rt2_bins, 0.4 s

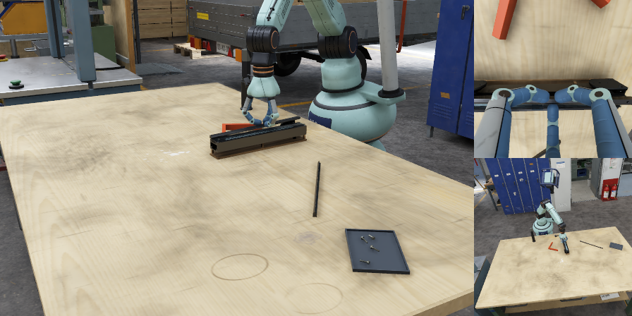R 431 278 60, -2 0 -100, -90 44 2, 13, tips 0 -15 132, 11 5 132, -14 8 133. Base. Camera 1154 1549 489, -42 -84 -34, -89 45 -1

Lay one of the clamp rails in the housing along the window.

0 127 129 125 129 123 126 254 128 128 128 128 128 128 128 128 128 128 128 128
